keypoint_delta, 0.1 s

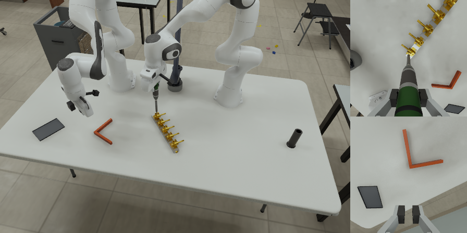R -450 884 884, 0 100 0, 70 0 -72, 12. L -90 838 1029, 0 100 0, -46 0 -89, 31. Camera 1075, 1 72 70, 100 -2 0

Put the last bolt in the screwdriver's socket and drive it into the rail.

R500500500500500499500500499 L499508500515499527486500472
